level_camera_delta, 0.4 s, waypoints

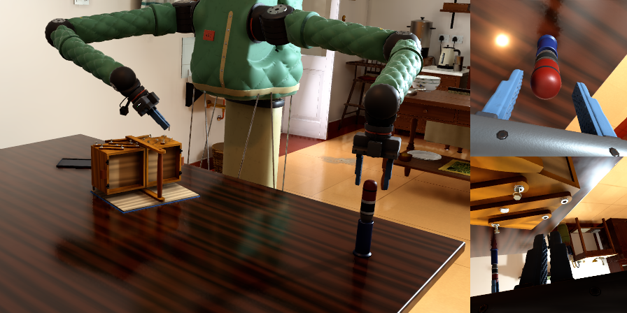R -216 426 1864, 70 70 -9, 12 0 99, 6. L 371 431 1355, 0 100 0, 93 0 -38, 59. Camera 631, 1 27 96, 100 -5 0

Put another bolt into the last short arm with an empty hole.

R503516499500500500494 L500498501500500500500
